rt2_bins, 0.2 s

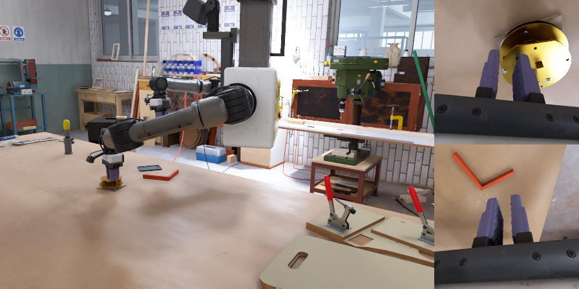R 489 -330 264, -8 3 -100, -34 -94 0, 14. L 589 2 64, 0 0 -100, 77 -64 0, 20. Base. Camera -160 1422 557, 20 -95 -22, -98 -21 1

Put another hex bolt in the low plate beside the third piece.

0 128 128 128 128 128 128 217 128 128 128 128 128 128 208 128 128 128
